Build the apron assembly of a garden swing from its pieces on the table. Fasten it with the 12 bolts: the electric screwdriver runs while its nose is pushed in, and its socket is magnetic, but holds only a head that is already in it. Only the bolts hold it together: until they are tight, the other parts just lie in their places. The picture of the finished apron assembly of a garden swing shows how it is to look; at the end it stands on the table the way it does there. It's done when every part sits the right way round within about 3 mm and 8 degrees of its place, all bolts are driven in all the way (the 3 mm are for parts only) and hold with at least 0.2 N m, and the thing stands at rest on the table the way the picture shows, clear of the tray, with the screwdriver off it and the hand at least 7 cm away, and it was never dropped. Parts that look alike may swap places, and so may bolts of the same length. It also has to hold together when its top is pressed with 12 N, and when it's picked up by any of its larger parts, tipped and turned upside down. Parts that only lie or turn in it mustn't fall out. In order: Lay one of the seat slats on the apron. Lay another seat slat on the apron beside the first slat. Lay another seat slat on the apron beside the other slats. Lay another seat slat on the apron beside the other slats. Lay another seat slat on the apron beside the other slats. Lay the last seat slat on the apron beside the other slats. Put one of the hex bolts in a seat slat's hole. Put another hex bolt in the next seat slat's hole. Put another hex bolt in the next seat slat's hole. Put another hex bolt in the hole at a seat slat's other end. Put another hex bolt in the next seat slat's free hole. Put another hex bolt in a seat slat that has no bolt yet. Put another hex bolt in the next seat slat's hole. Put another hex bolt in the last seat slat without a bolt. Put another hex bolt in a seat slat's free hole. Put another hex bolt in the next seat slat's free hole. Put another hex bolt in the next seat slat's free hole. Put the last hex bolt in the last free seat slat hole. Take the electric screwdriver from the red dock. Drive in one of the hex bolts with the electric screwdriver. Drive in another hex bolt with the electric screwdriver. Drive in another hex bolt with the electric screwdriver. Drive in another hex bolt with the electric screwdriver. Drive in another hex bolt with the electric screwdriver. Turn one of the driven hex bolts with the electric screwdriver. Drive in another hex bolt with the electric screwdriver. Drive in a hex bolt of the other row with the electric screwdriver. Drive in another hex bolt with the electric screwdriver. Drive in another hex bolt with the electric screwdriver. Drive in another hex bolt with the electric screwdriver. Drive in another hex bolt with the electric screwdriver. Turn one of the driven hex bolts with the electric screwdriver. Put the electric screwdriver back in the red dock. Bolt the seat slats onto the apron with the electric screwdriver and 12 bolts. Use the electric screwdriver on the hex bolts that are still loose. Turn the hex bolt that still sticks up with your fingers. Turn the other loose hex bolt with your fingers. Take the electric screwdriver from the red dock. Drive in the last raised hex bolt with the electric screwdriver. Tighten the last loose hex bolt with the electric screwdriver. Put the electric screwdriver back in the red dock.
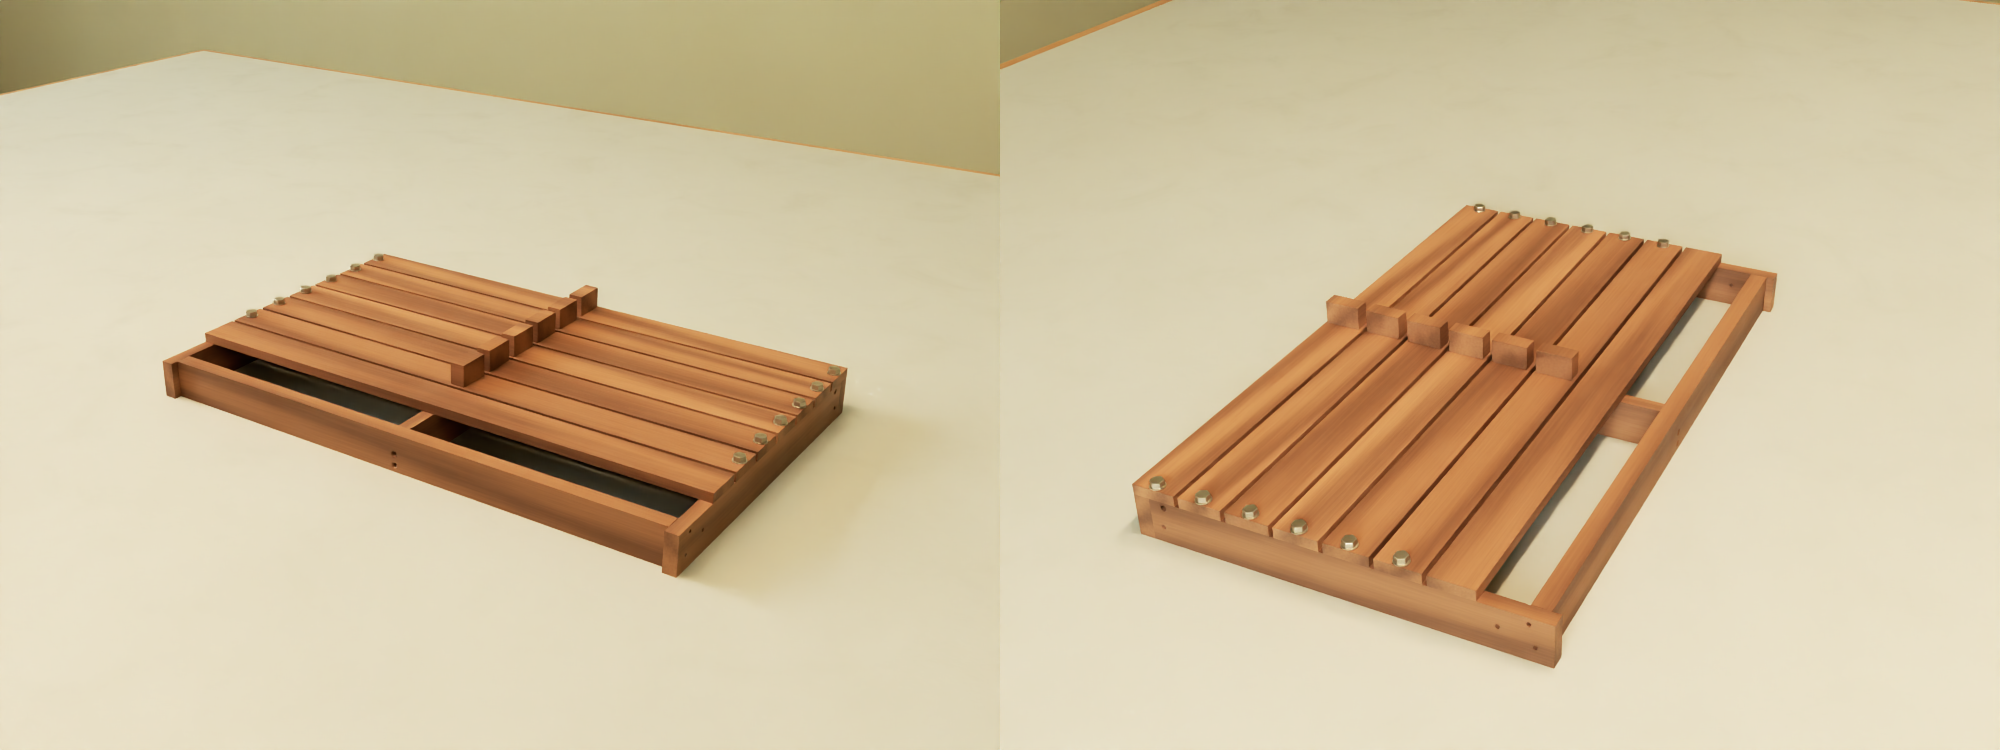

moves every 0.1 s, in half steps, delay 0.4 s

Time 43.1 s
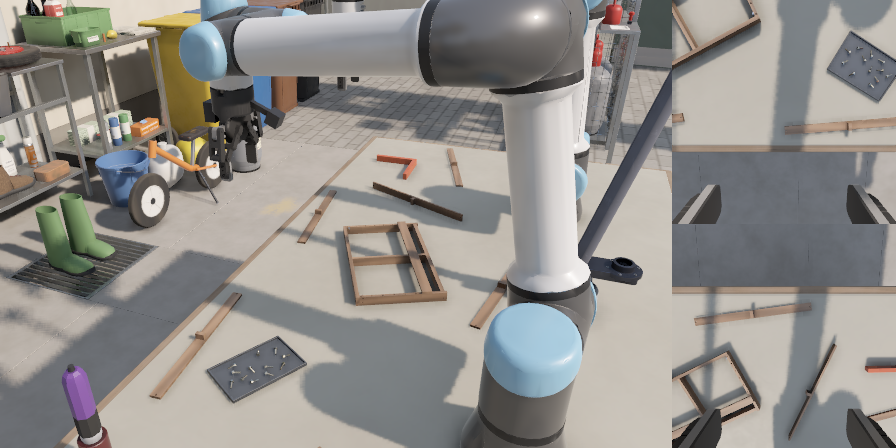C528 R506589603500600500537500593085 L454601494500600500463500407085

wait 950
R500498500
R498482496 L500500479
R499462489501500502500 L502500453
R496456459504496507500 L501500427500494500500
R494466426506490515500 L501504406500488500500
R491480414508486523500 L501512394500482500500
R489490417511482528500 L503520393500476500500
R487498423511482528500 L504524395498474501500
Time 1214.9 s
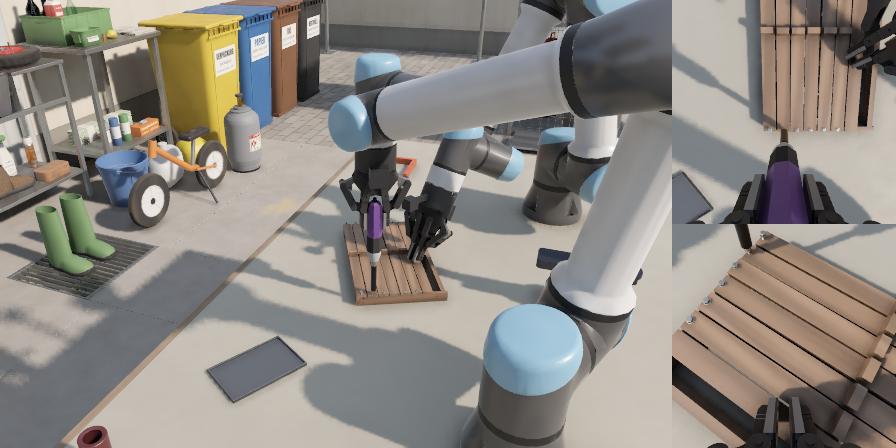C528 R542662519465590473438500578009 L517625488500600500600500509028

hold
hold
hold
hold
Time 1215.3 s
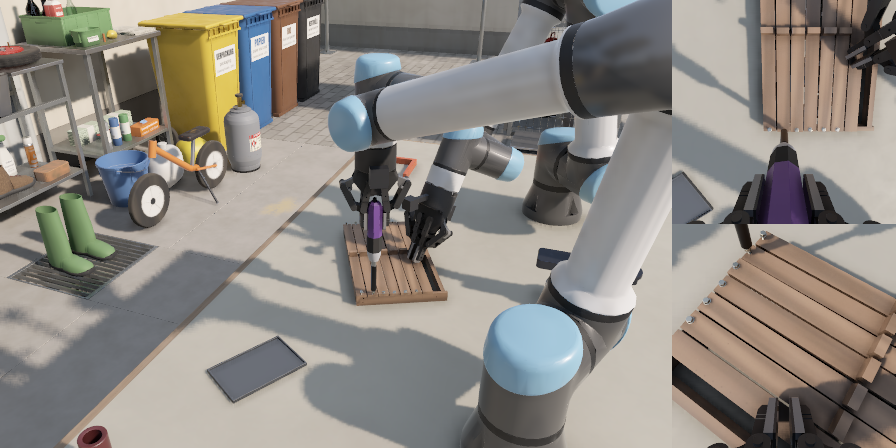C528 R542662519465590473438500578009 L517625488500600500600500509028

hold
L500500500
L500504500
L500506500
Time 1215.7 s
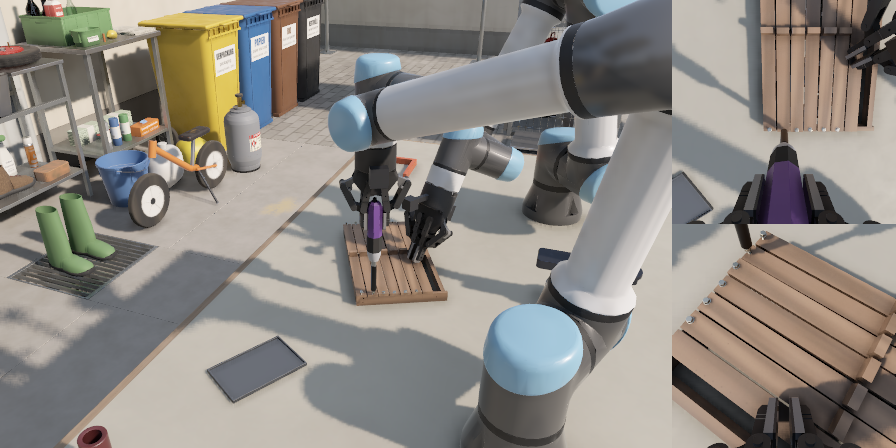C528 R542662519465590473438500578009 L517625488500600500600500509028

L500508500
L500508500
L500506500
L500502500
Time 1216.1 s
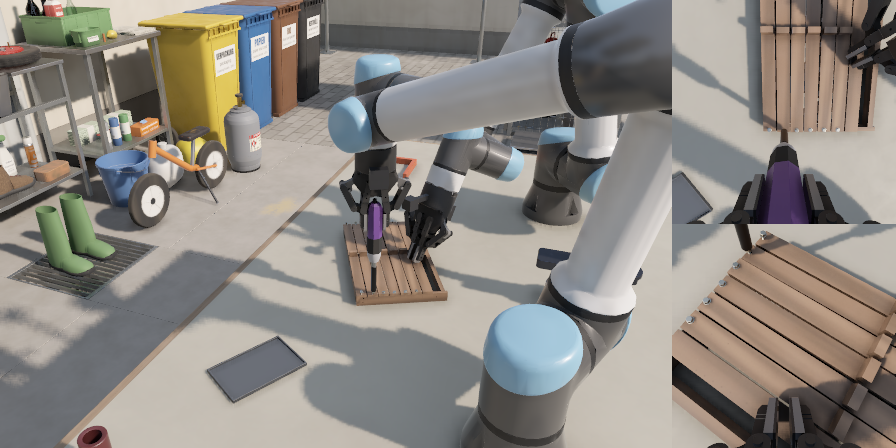C528 R542662519465590473438500578009 L517626488500600500600500509028

L497502499
hold
L496502502
L496502502
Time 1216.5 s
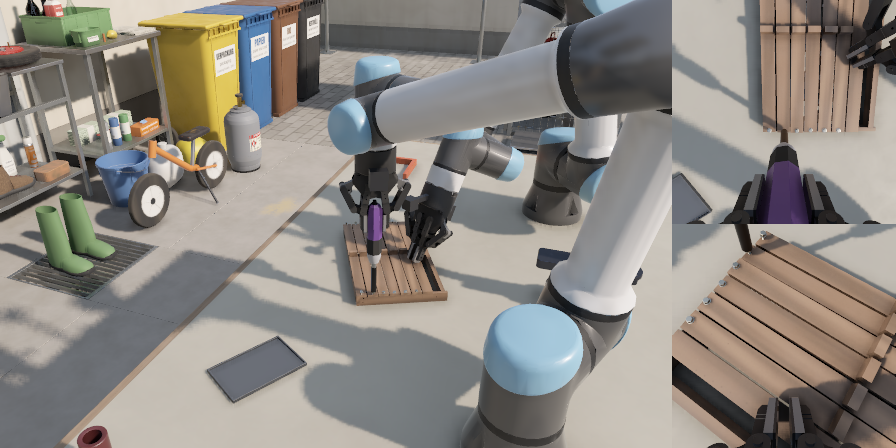C528 R542662519465590473438500578009 L517626488500600500600500509028

hold
hold
hold
hold
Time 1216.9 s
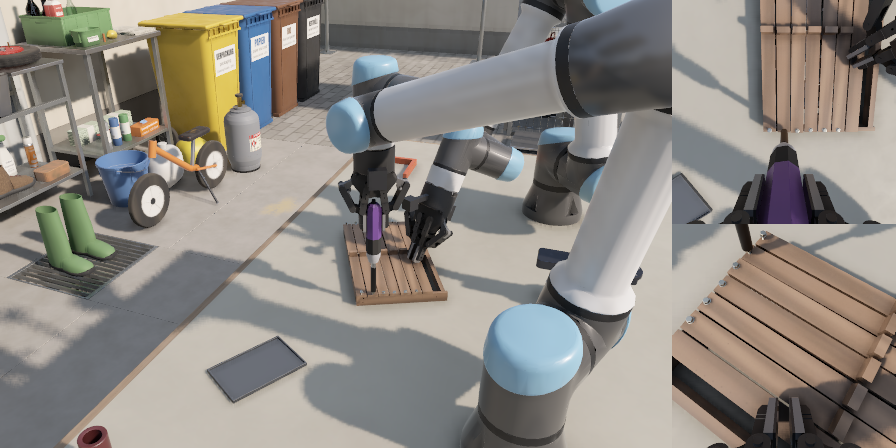C528 R542662519465590473438500578009 L516626488501600499600499509028

hold
hold
hold
hold
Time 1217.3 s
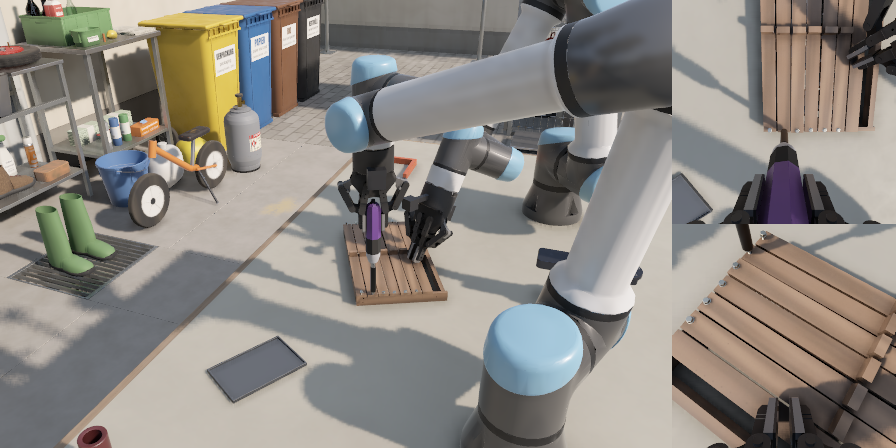C528 R542662519465590473438500578009 L516626488501600499600499509028

hold
hold
hold
hold
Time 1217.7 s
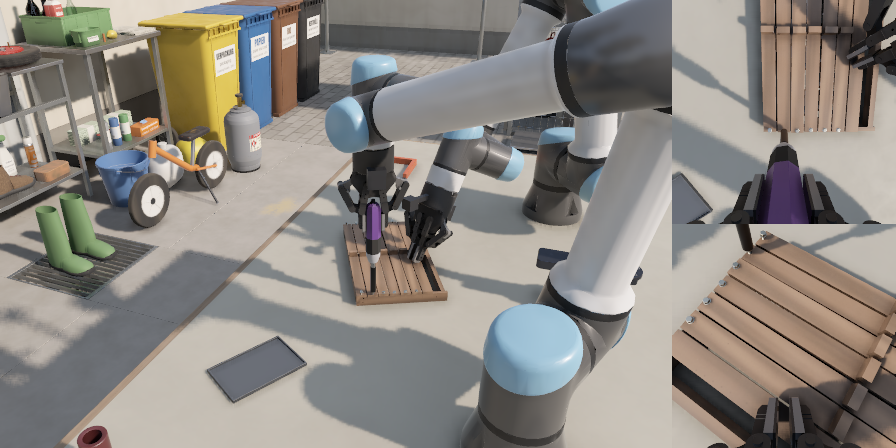C528 R542662519465590473438500578009 L516626488501600500600499509028

hold
hold
hold
hold
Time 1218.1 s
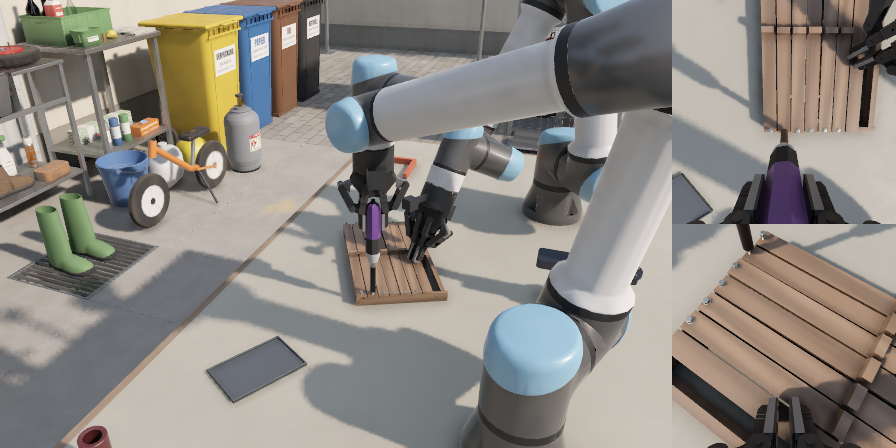C528 R542662519465590473438500578009 L516626488501600500600499509028

hold
hold
hold
hold
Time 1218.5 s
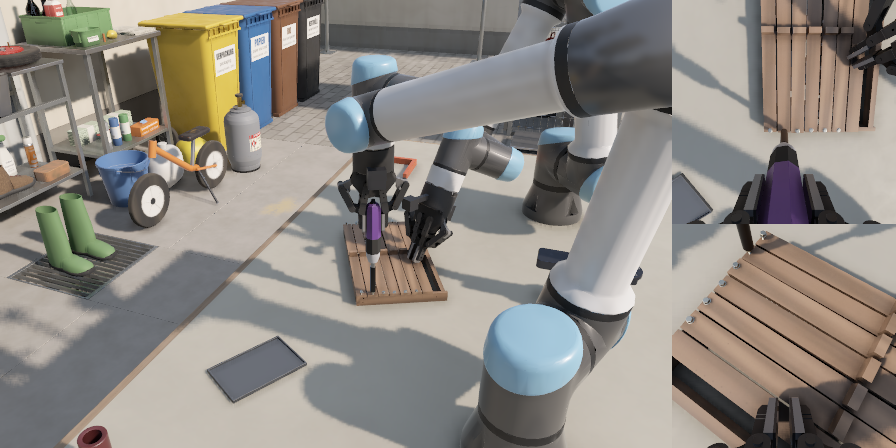C528 R542662519465590473438500578009 L516626488501600500600499509028

hold
L498502501
L497502504
L497502504
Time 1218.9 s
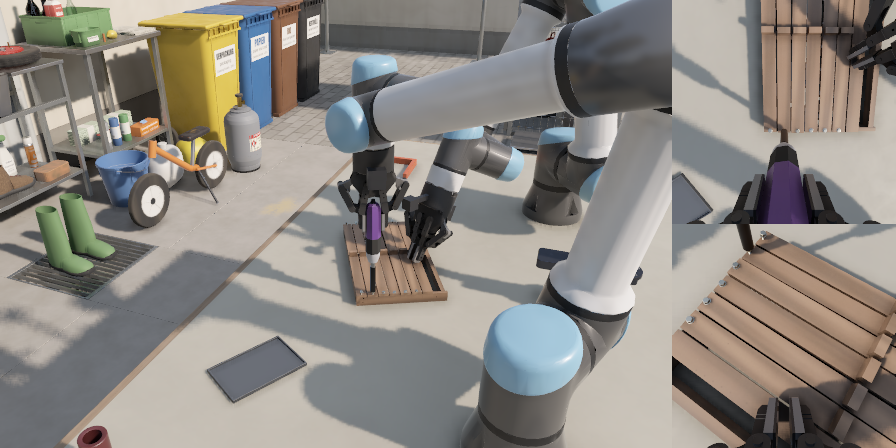C528 R542662519465590473438500578009 L516626488501600500600499509028

L499504503
L498504501
hold
hold
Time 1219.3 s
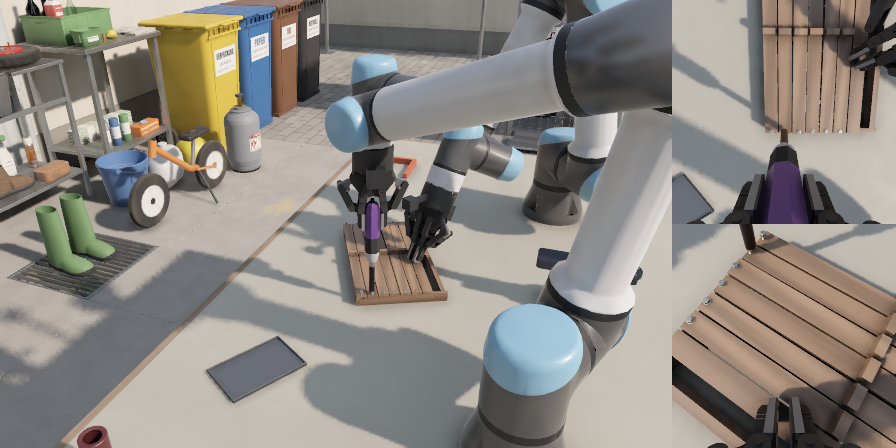C528 R542662519465590473438500578009 L516626489500600500600500509028

hold
hold
hold
hold
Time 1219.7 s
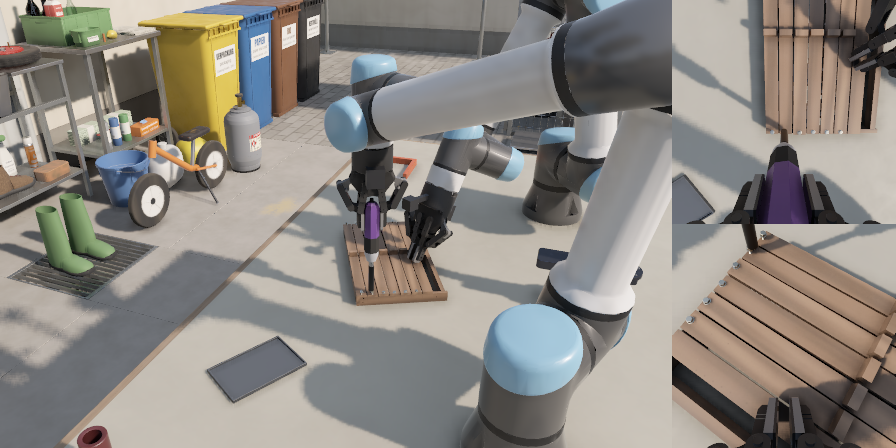C528 R542662519465590473438500578009 L516626489500600500600500509028

hold
hold
hold
hold
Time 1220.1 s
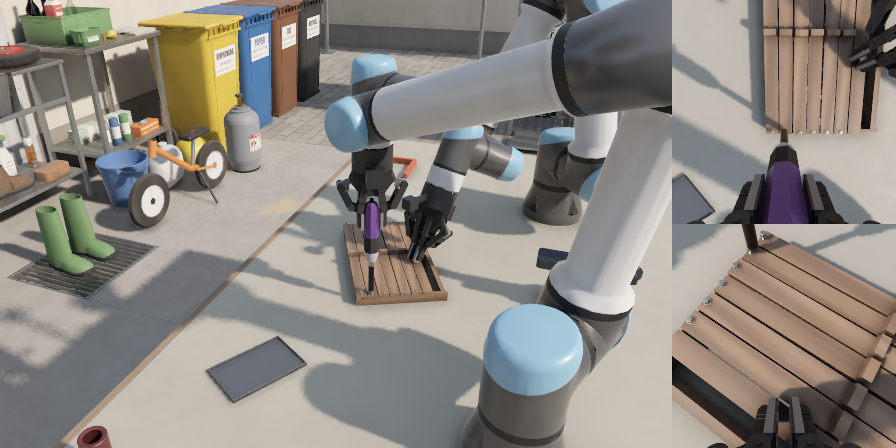C528 R542662519465590473438500578009 L516626489500600500600500509028

hold
hold
hold
hold
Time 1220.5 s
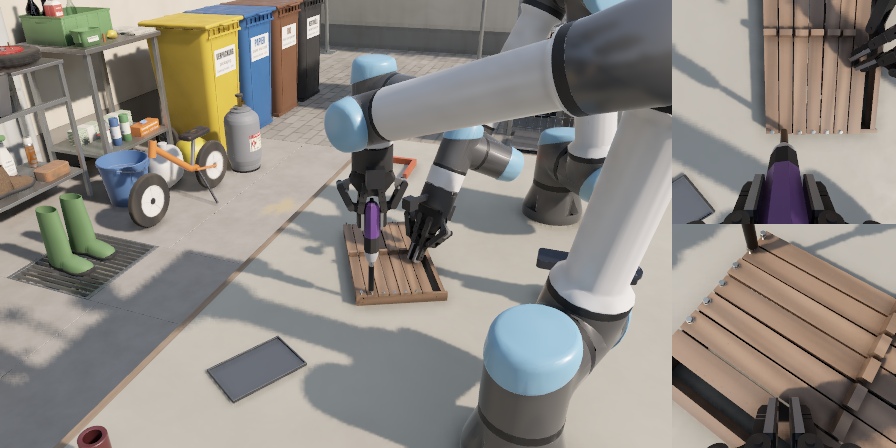C528 R542662519465590473438500578009 L516626489500600500600500509028

L502502499
hold
L504504498
L504504495
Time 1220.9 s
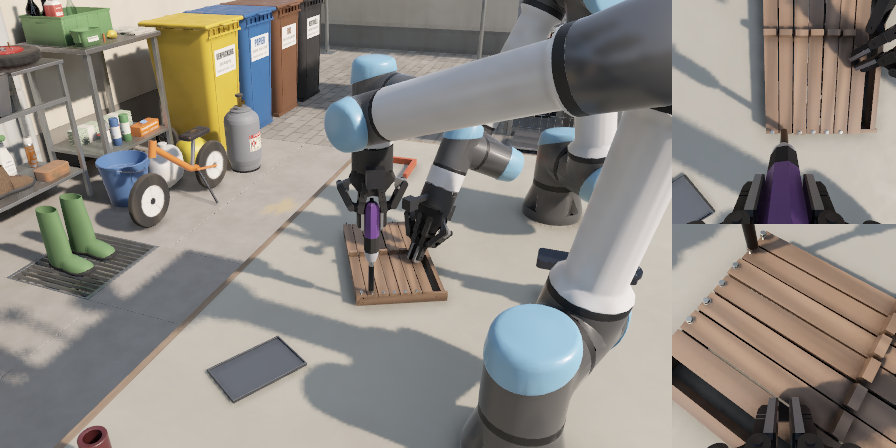C528 R542662519465590473438500578009 L516626489500600500600500509028

L504502495
hold
hold
hold
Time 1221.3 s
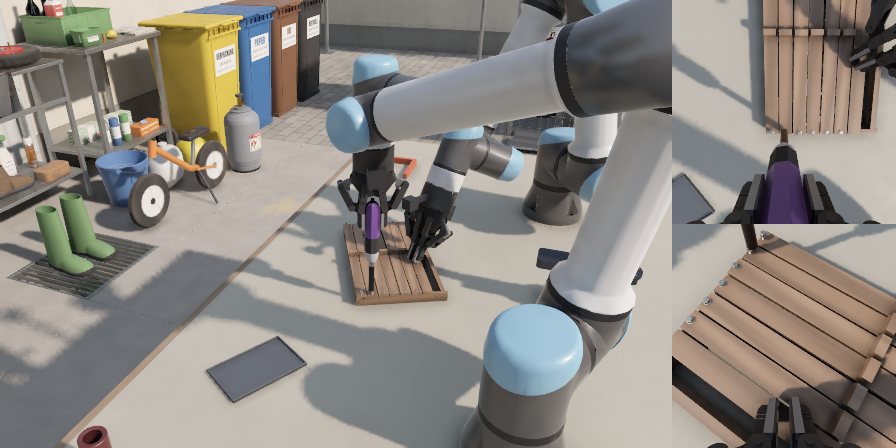C528 R542662519465590473438500578009 L516626488500600500600500509028

hold
hold
hold
hold
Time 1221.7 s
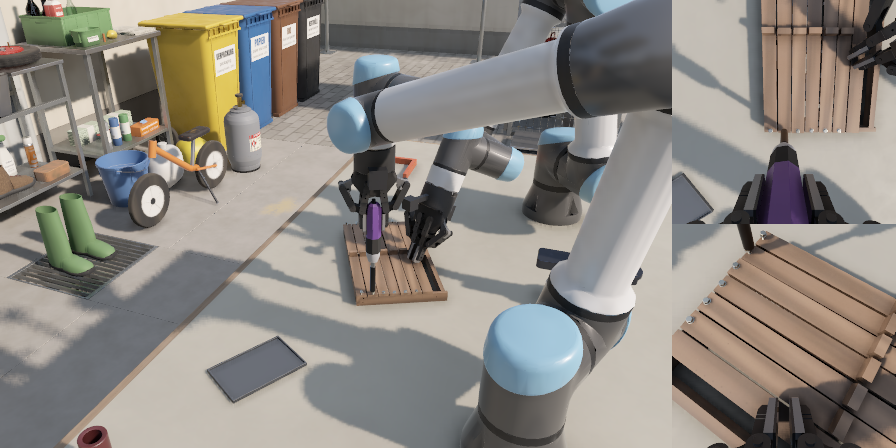C528 R542662519465590473438500578009 L516626488500600500600500509028

hold
hold
hold
hold
